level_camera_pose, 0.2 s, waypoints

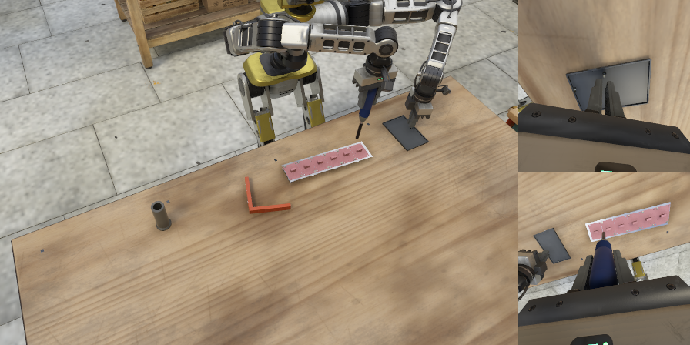R 327 852 904, 0 100 0, -94 0 -35, 32. L 558 1079 1039, 0 100 0, 4 0 -100, 7. Base. Camera 1876, 0 80 60, 100 0 0
R582713476500600500406500465032 L639770510500600500504500400007 B500500500

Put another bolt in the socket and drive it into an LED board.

R582713476500600500406500465000 L640771510500600500511500401008
